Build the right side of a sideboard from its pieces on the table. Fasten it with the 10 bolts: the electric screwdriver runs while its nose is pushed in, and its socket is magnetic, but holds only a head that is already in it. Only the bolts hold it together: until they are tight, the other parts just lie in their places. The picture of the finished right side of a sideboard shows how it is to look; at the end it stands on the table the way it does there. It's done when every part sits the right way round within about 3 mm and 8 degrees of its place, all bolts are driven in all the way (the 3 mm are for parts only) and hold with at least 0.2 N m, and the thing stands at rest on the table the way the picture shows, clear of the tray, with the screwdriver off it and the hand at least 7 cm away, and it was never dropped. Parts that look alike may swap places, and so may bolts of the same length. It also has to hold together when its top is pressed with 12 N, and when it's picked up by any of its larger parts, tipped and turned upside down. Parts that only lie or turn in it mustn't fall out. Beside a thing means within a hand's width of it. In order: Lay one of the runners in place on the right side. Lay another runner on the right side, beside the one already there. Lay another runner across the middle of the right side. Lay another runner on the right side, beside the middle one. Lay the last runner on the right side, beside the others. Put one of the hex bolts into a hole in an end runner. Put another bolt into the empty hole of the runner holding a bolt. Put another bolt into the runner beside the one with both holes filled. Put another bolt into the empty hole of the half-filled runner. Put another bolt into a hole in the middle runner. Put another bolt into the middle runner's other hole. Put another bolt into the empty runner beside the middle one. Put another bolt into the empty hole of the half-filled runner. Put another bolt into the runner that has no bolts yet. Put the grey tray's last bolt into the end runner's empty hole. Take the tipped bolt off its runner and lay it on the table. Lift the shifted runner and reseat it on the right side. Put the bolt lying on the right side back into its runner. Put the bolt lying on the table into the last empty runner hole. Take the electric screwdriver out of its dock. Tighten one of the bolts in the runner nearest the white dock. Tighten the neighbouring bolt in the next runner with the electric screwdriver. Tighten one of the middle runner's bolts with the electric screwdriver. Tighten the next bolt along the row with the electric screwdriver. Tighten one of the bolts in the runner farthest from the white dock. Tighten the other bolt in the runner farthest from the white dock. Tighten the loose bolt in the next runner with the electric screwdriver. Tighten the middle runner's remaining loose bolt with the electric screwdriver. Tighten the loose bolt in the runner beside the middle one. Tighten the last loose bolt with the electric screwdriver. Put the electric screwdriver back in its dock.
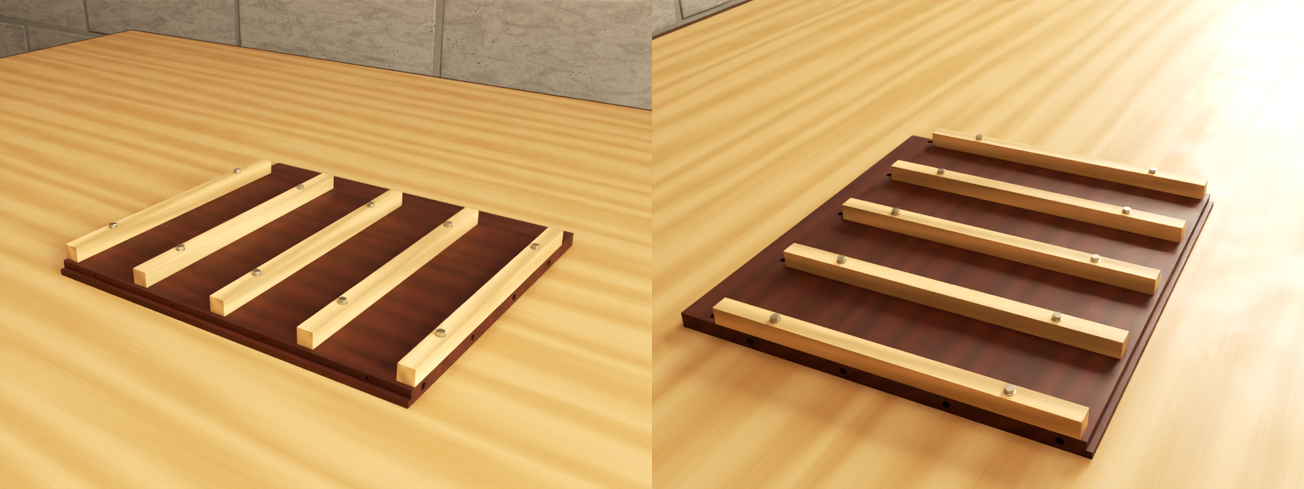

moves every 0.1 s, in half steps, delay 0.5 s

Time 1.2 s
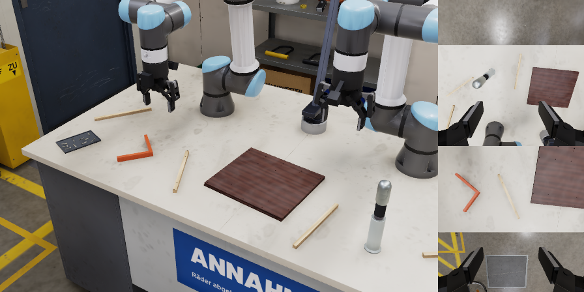C532 R451681592500600500584500447085 L575661527500600500416500554085

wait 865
R504506502503496498500
R509516504508490498460
R513538506514482496460
R515560510518476494461
R515584510519474493500
R513594506519476493500
R513602506518478494500
R513600506515480494500
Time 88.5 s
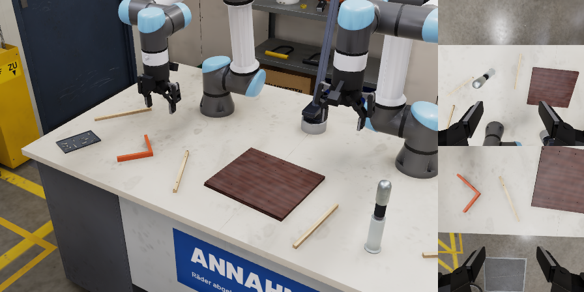C532 R452685593501600506588501453050 L575661527500600500416500553085

R512602505513482495507
R511602503511484496500
R511600503510486497500
R508592502508488498500
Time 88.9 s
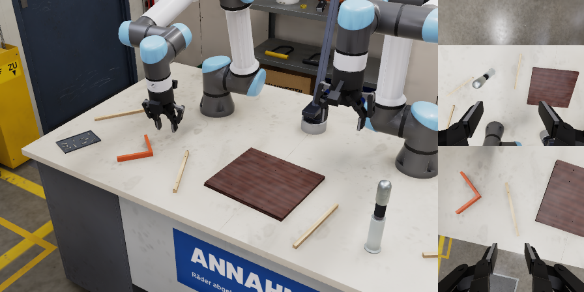C532 R455705595504598520596502470045 L575661527500600500416500554085

R507572503506490499500
R505544501504494500500
R504522500
R503508501500498500500
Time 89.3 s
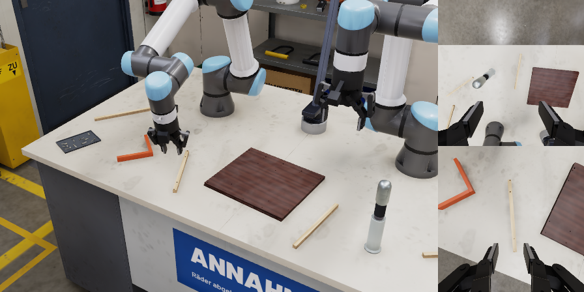C532 R458727595505595530599500483042 L575661527500600500416500553085

hold
hold
hold
hold
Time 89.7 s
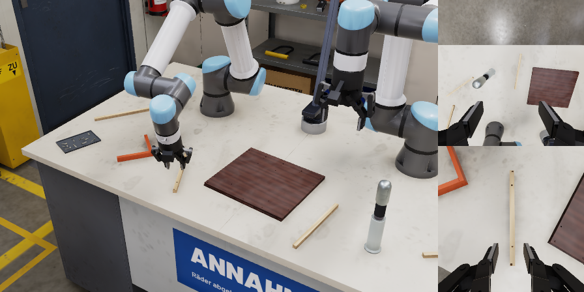C532 R459739596504594535599500488042 L575661527500600500416500553085

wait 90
R500504496496500500500
R500510493489500502500
R499516487480500502500
R499520479473500502500
R498524478470500504500
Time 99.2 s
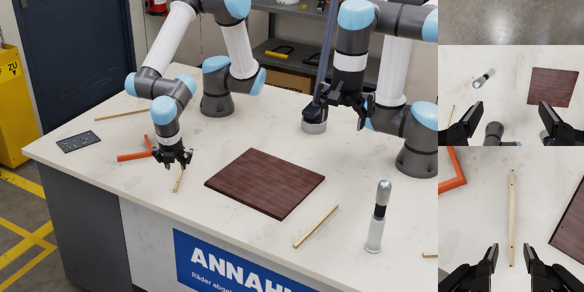C532 R459739596504594534599500488042 L575661527500600500416500553085

R498524478468500505500
R499526482472500503500
R499528487478500502500
R499530494
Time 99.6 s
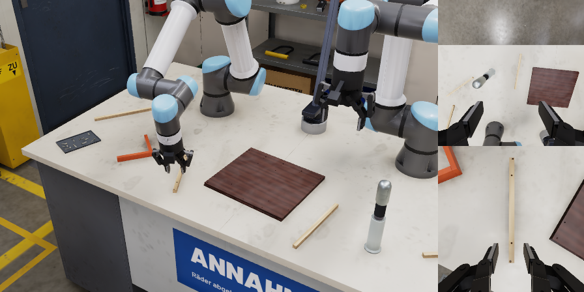C532 R459742593503598522599500488042 L575661527500600500416500553085

R501528497494500501500
R500522500
R500514500
hold
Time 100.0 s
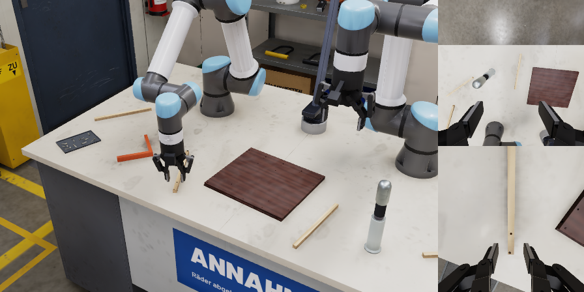C532 R459748589501600502599500489042 L575661527500600500416500553085

hold
R500500500500500500460
R498500501500500500460
R498500501500500500460
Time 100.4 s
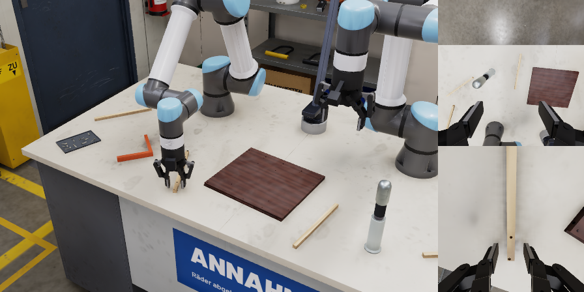C532 R459753589500600500599500489042 L575661527500600500416500553085

hold
hold
hold
hold
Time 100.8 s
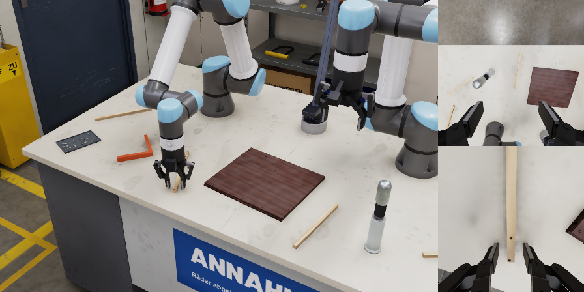C532 R459753589500600500599500489013 L575661527500600500416500553085

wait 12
R500498500 L498500501
R501484497 L490504511503498505500
R501468497 L477508523505498513460
R502448496499502494500 L456512540508496521460
R507434496499502487500 L440518556513496530463
R512438493496502477500 L434522560515494533500
R514450489495502468500 L430524563516494535500
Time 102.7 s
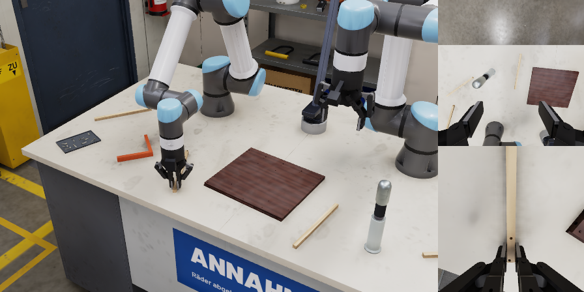C532 R459752589500600500599500489012 L574661528498600501415498553085

R516460488494502462500 L429524565517494536500
R518462487493502460500 L433524563517494536500
R517462485491502461500 L430526563518494538500
R515462486491502461500 L427528562517492536500
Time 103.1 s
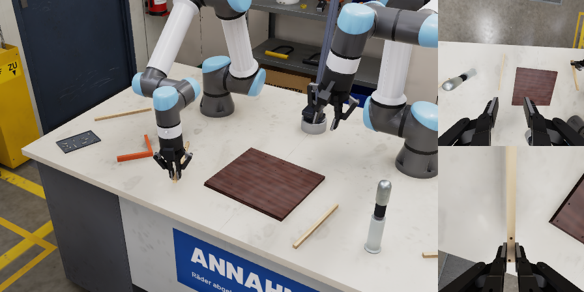C532 R460739587509600497599491487012 L562665538479597509416478549042

R516462488493502460500 L427530565515492537500
R516464488493502460500 L430530563515494537500
R516468488493502460500 L431530560515494537500
R516470488492504458500 L431530560518494538500
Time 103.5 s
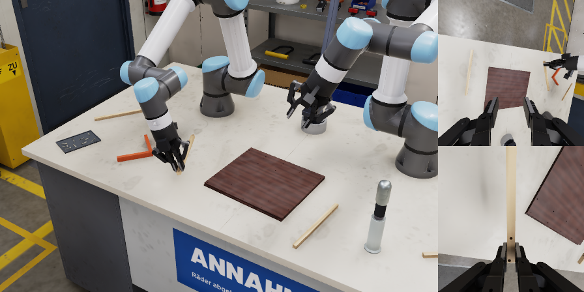C532 R464730585535593492593464487012 L547670552455587519423451541042

R515468486492504458500 L435530559517494536500
R515468486493502460500 L439532557516494535500
R515468486493502460500 L440532556515494533500
R515468486492502458500 L443534553515494533500
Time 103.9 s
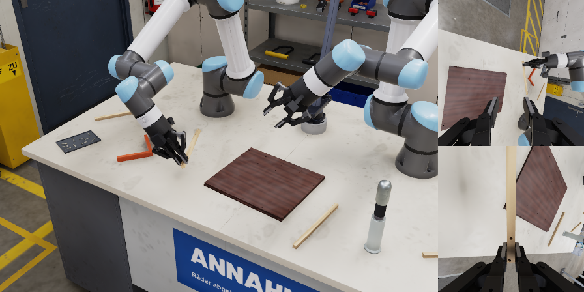C532 R467722582559579486579439488012 L531677566433570525437429530042

R515468486493502460500 L446530551514494531500
R516468488493502460500 L450530549513496530500
R514468489490502459500 L461522537510498524500
R513470490492502458500 L472516524507500516500
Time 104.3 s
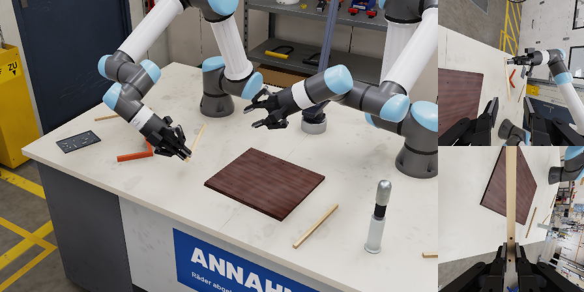C532 R471715579578559480558419491012 L517683578418549528454413519042

R513470487493502460500 L486508511506500510500
R513470487493502460500 L495504503
R514472489492502458500
R514474489491502457500
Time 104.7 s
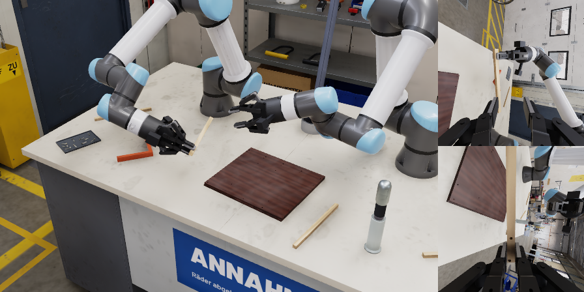C532 R474708577591533475533406496012 L507689588409531528471405510042

R513474487492500458500 L500500500
R511476487491500461500
R507482489492500467500
R505488492495502475500
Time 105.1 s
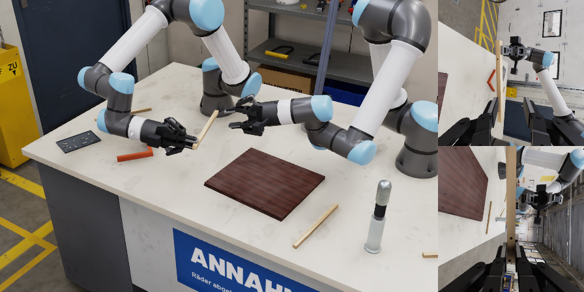C532 R477701574596506472506400501012 L505690589408526529475403507042

hold
R499500498499500494500
hold
hold
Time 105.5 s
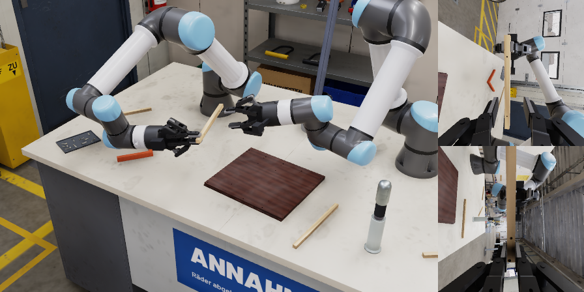C532 R480696572594480471481402506012 L505690589408526529475403507042

hold
hold
hold
hold
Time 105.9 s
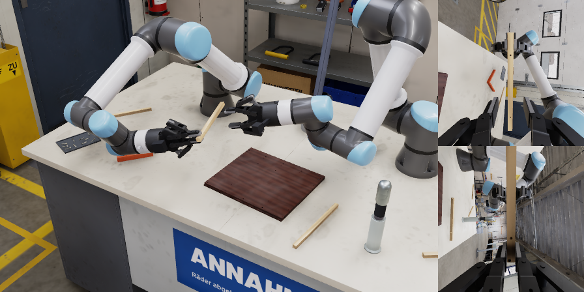C532 R480695571592474471475403508012 L505690589408526529475403507042

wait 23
L498500501
L489502504
L477506509
L462512514498498501500
L452516517
L457514514
L468510509
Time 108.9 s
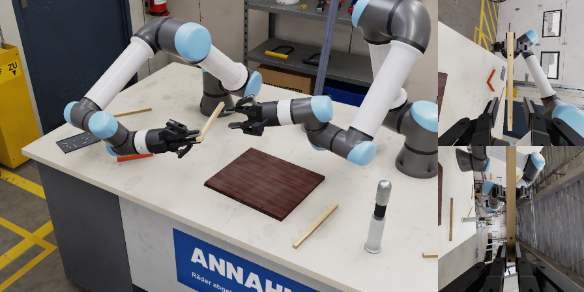C532 R480695571592474471475403508012 L504690590408526529475403507042

L481506504
R500500500 L490504503
L497500502
hold
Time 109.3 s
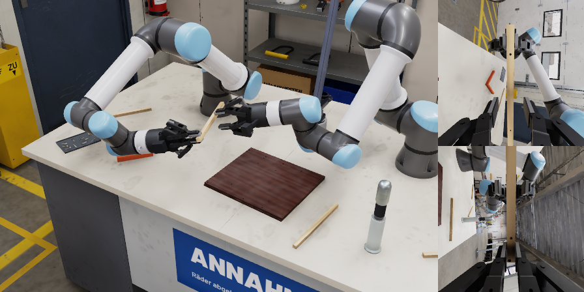C532 R480695571592474471475403508012 L495693593408526528475403508042

hold
L500500500500500500460
L500500500500500500460
L500500500500500500471
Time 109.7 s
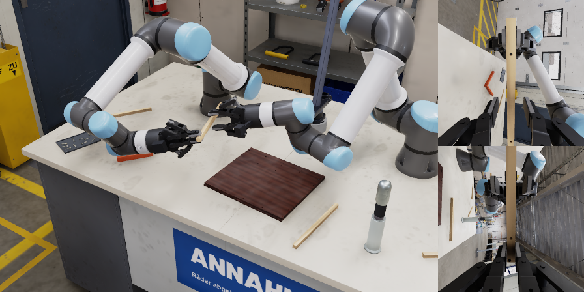C532 R480695571592474471475403508012 L492694594408526528476403508042

hold
hold
hold
hold
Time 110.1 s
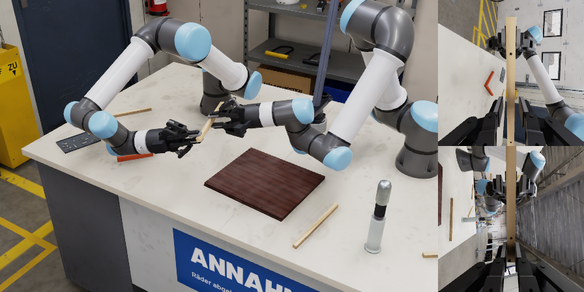C532 R480695571592474471475403508012 L492694594408526528476403508012

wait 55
R500500500500500500530
hold
hold
hold
hold
R490504503
R478506506
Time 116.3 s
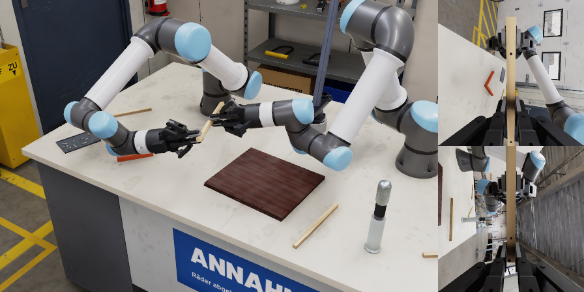C532 R480695571592474471475403508032 L492694594408526528476403508011

R459510513501500502500
R446510523504500502500 L500500500499500498500
R439508539509502507500 L499504503497500495500
R441502554514504512500 L501508506494502490500
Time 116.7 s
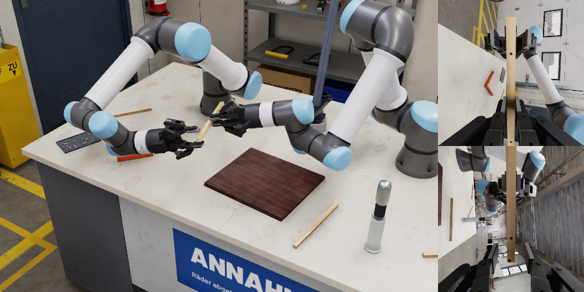C532 R480695571592474471475403508042 L492694594408526528476403508011

R440498568520504518500 L504518514490504480500
R442500579524504521500 L508526521485506471500
R443500585528506523500 L510532524482508466500
R447502583529506525500 L511536526484508465500
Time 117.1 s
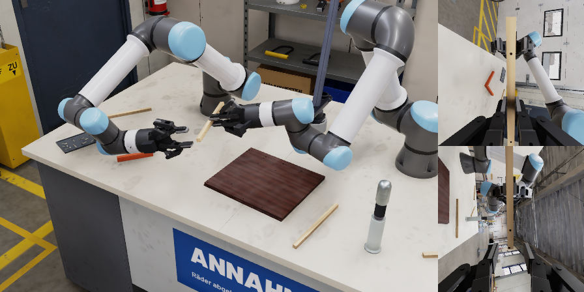C532 R469698577592477470477403505042 L492694594408527528474404509011

R445504584527504526500 L513538525484508465500
R444510582526504524500 L513540525481508465500
R444514582526504524500 L511540522481508465500
R443516585526504524500 L512540523482508466500
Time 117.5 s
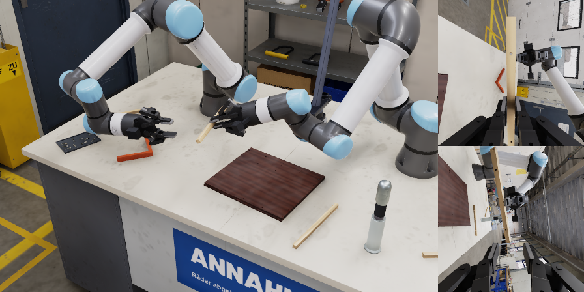C532 R456698593593494463489401489042 L493700598416546529458411519011

R443518585526504524500 L512540523482508466500
R439520585528504523500 L512542521482508466500
R440522587528504523500 L513546522482508466500
R440522587526504524500 L513546525482508466500
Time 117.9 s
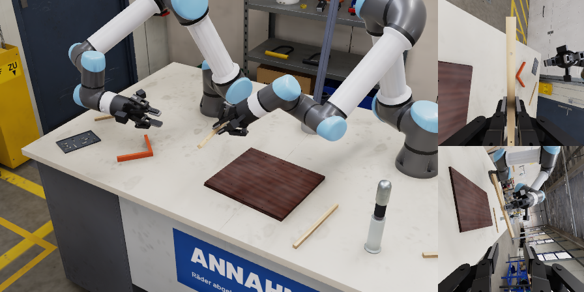C532 R443700612590517461504405470042 L495709603433569527439428533011

R443522585525504522500 L512546523482508466500
R443524585527504521500 L513548522482508466500
R445524584527504521500 L513548522483508468500
R448522580527504521500 L512550523483508468500
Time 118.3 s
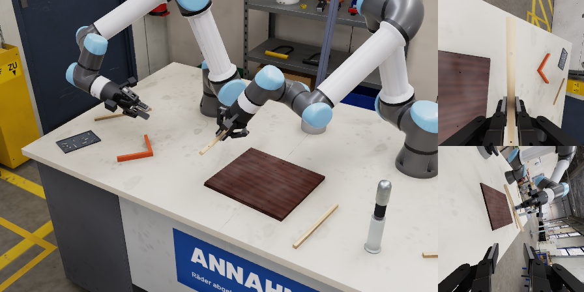C532 R430704631584538462517414451042 L498718608454586521427449545011

R446524581527502521500 L511554522483508468500
R444528582525502522500 L509554518485508471500
R445532584525504522500 L507552512490506480500
R446532586527504521500 L504548507494502490500
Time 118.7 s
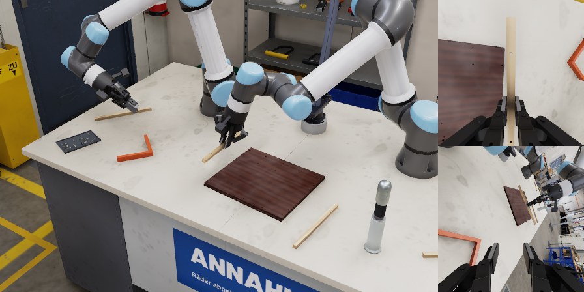C532 R418709649575557467527428436042 L501729613477597511420475555011

R447534583526504520500 L501536502498500497500
R446536581526504520500 L500524500
R447538583527502521500 L499510498
R450538584527502521500 L500504500
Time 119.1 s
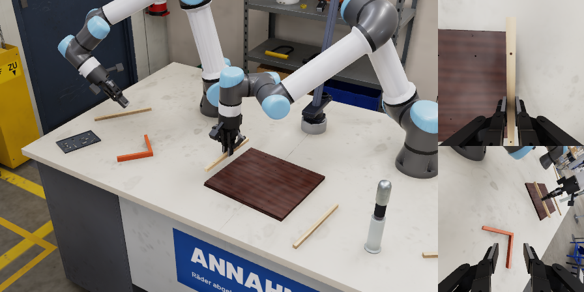C532 R406716668564573477533446423042 L503741617498600502421497561011

R450542584524504521500
R449544582524504521500
R451546578526502520500
R455544573525502518500
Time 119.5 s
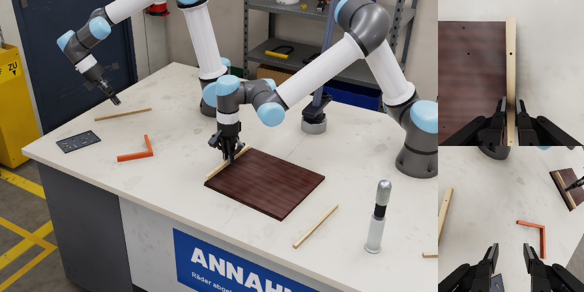C532 R394723686552585489536467413042 L503746617500600501421499561011

R465536555518502515500
R477526539513502511500
R488514519507500508500
hold
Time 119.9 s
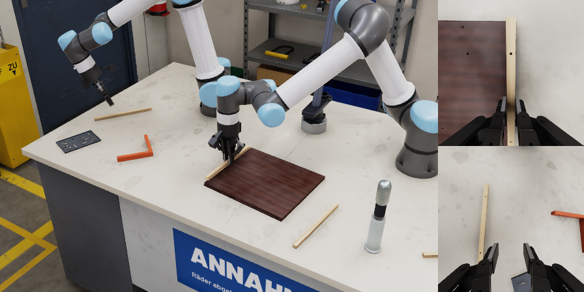C532 R383733704540592503536488408042 L503747617500600501421499561011

hold
R500500500
R500500500
hold
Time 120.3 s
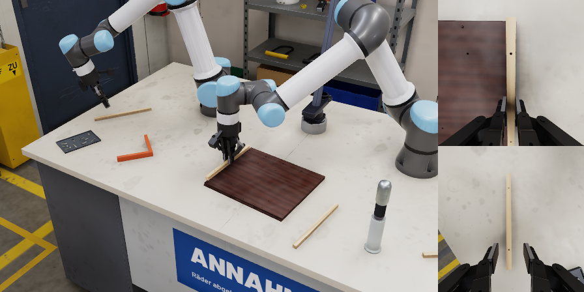C532 R377739713533594511535499406042 L503747617500600501421499561011

hold
hold
hold
hold
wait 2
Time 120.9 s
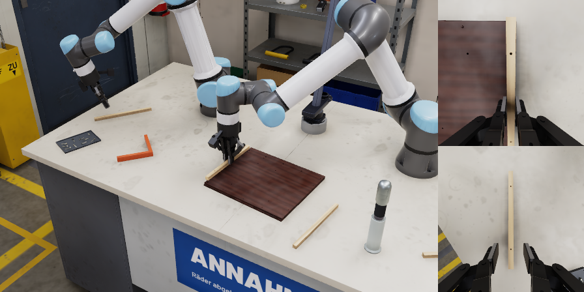C532 R377739713532594512535500406042 L503747617500600501421499561011

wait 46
L498504501
L498508501
L498510501
L500510500500502500500
L500510500
L498508501
L498508501
L500506500
L500506500
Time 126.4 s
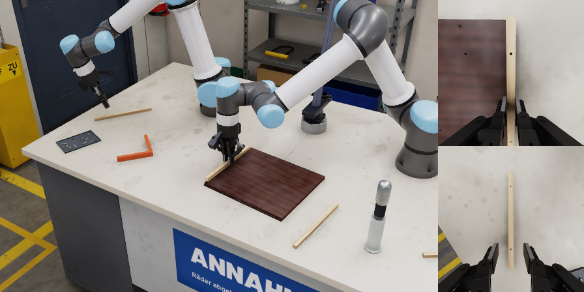C532 R377739713532594512535500406042 L503748617500600501421499561011

hold
hold
hold
hold
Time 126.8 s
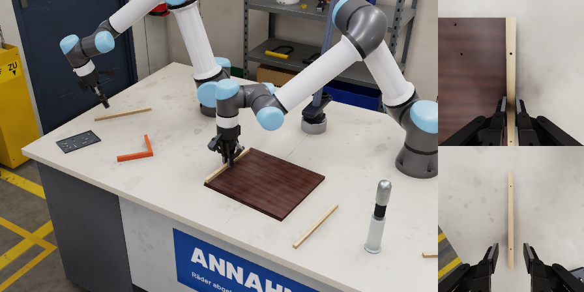C532 R377739713532594512535500406042 L503750617500600501421499562011

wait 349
L501506502500500500530
hold
L500504500
hold
R503502501 L500496500
